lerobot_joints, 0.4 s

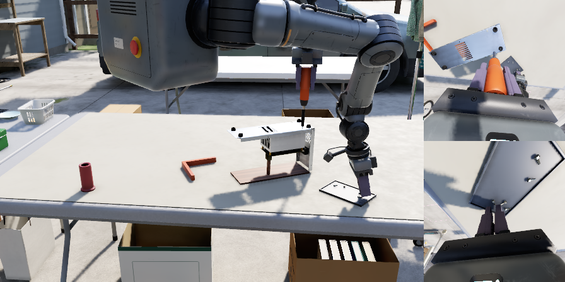R joints 83 26 -133 78 -46 -12 -172, 536 -274 29, 19 -17 -97, 67 74 0, 9. L joints 114 -2 -121 78 -63 29 34, 521 -22 318, 0 0 -100, 67 -74 0, 35. Torso joints 486. Base. Camera -522 -924 642, 55 75 -36, 80 -60 -2
{"right_j1.pos": 83.2, "right_j2.pos": 25.6, "right_j3.pos": -132.7, "right_j4.pos": 77.6, "right_j5.pos": -46.3, "right_j6.pos": -11.8, "right_j7.pos": -172.2, "right_grip.pos": 10, "left_j1.pos": 114.1, "left_j2.pos": -2.2, "left_j3.pos": -121.1, "left_j4.pos": 78.3, "left_j5.pos": -63.0, "left_j6.pos": 29.5, "left_j7.pos": 33.5, "left_grip.pos": 37, "t1.pos": 485.6, "forward.pos": 0.0, "left.pos": 0.0, "turn_left.pos": 0.0}

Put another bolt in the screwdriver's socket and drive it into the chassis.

{"right_j1.pos": 83.2, "right_j2.pos": 25.5, "right_j3.pos": -132.7, "right_j4.pos": 77.5, "right_j5.pos": -46.4, "right_j6.pos": -11.8, "right_j7.pos": -172.2, "right_grip.pos": 10, "left_j1.pos": 114.2, "left_j2.pos": -2.1, "left_j3.pos": -120.9, "left_j4.pos": 78.8, "left_j5.pos": -63.3, "left_j6.pos": 29.3, "left_j7.pos": 33.7, "left_grip.pos": 26, "t1.pos": 485.7, "forward.pos": -0.3, "left.pos": 0.1, "turn_left.pos": 0.0}
